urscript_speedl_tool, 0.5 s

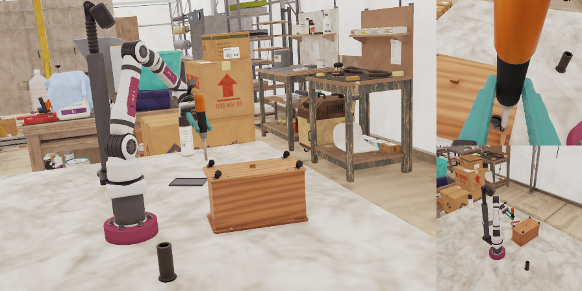R -74 300 1576, 32 44 -84, -94 2 -35, 29. Camera 608, -2 22 97, 100 8 0

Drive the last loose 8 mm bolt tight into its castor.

speedl(in_tool([0.018, -0.004, -0.002, 0.00, 0.00, 0.00]), a=5)
rq_move(254)
